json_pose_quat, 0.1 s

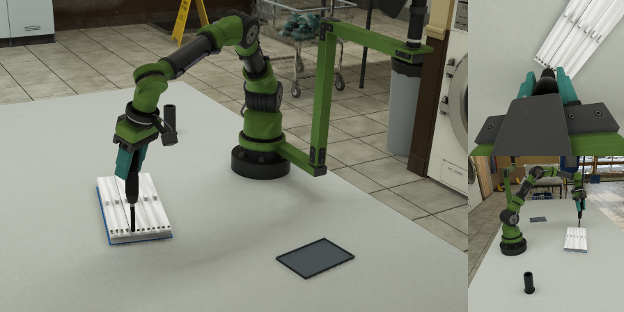R 479 211 939, 15 -25 -96, -86 -51 0, 36. Camera 950 1445 1538, -47 -79 -40, -87 50 3
{"arm": {"position": [0.479, 0.211, 0.939], "rotation": [0.073, 0.858, -0.492, 0.128], "gripper": 0.036}}

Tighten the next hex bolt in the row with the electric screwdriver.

{"arm": {"position": [0.478, 0.210, 0.935], "rotation": [0.074, 0.858, -0.492, 0.127], "gripper": 0.000}}
